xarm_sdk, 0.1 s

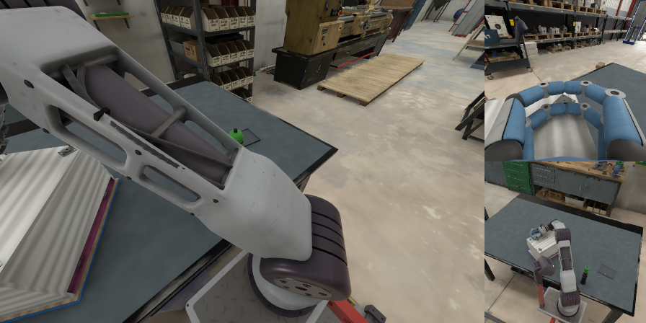R 669 520 188, -78 58 -23, 59 81 5, 0, tips 18 -6 130, 18 5 129, -18 7 130, -18 -7 130. Base. Camera 311 138 439, 53 -45 -72, -65 -76 0
arm.set_servo_cartesian([668.8, 519.8, 187.9, 167.5, -76.2, 156.1])
arm.set_gripper_position(0)
arm.move_thumb(18.4, -5.9, 129.6)
arm.move_index(18.4, 5.2, 129.2)
arm.move_middle(-18.4, 6.6, 130.4)
arm.move_ring(-18.4, -6.5, 130.1)
base.move(0.0, 0.0, 0.0)

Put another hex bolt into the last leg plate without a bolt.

arm.set_gripper_position(29)
arm.move_thumb(18.4, -11.0, 130.6)
arm.move_index(18.4, 11.2, 130.2)
arm.move_middle(-18.4, 10.6, 130.4)
arm.move_ring(-18.4, -11.0, 130.1)
base.move(0.0, 0.2, 0.0)
